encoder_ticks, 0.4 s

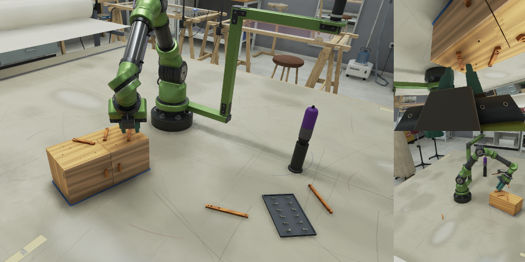R joints -11 28 12 97 -50 108 -47, 320 75 906, -42 -35 -84, 65 -76 0, 27. Camera 879 607 1348, -75 -42 -51, -52 85 6
1922,2365,2186,3147,1484,3278,1513,27

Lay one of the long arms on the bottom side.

1879,2335,2250,3157,1524,3151,1514,46
